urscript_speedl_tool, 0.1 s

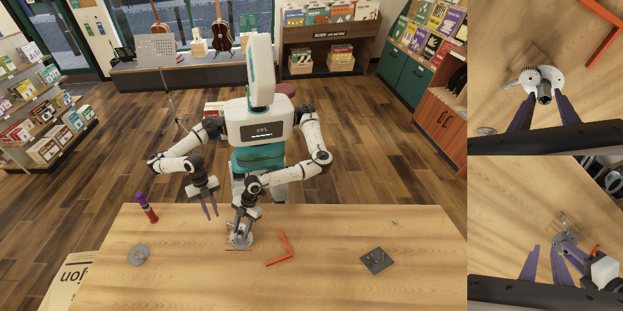R -172 807 517, 13 95 -27, 90 0 43, 25. L -64 922 487, -27 91 -32, 76 0 -65, 44. Base. Camera 1038, -7 67 74, 99 10 0

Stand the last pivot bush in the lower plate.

speedl(in_tool([0.000, 0.000, 0.000, 0.00, 0.00, 0.00]), a=5) # right
rq_move(205) # right
speedl(in_tool([-0.042, 0.000, -0.091, 0.00, 0.00, 0.00]), a=5) # left
rq_move(167) # left
set_base([0.000, 0.000, 0.00])
